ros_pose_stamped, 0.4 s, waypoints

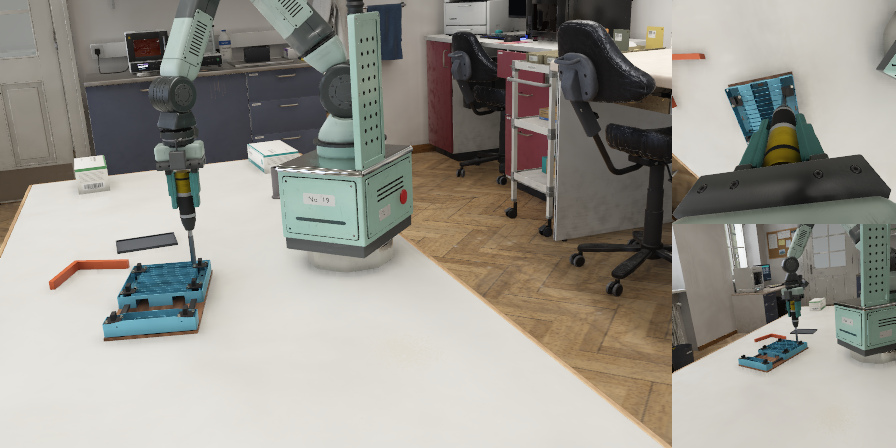R 246 252 942, -1 1 -100, -85 -53 0, 34. Camera -783 1411 1347, 48 -83 -30, -87 -48 -6
pose: {position: {x: 0.2460, y: 0.2520, z: 0.9425}, orientation: {x: -0.876, y: 0.482, z: 0.004, w: 0.002}}
gripper: {position: 0.0338}

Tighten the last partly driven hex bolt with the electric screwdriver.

pose: {position: {x: 0.2460, y: 0.2524, z: 0.9392}, orientation: {x: -0.876, y: 0.482, z: 0.004, w: 0.002}}
gripper: {position: 0.0005}
